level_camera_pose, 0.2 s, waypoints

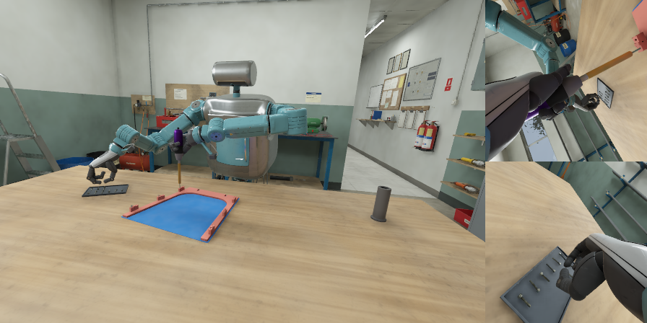R -546 323 834, 3 100 -8, -86 -1 -51, 0, tips 18 37 106, 18 57 108, 6 43 74. L -290 174 823, -84 38 -40, 42 -3 -91, 0, tips 66 -95 79, 21 -30 75, 5 -28 62. Base. Camera 353, 1 24 97, 100 -4 0
R363581458503600492414499449000t500500500i500500500m500500500 L427543456416538460542497409000t500500500i500500500m500500500 B500500500

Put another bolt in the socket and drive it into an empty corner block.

R364581458t500501500 L428544456417538460542497409000t498500501i501500493m500496496
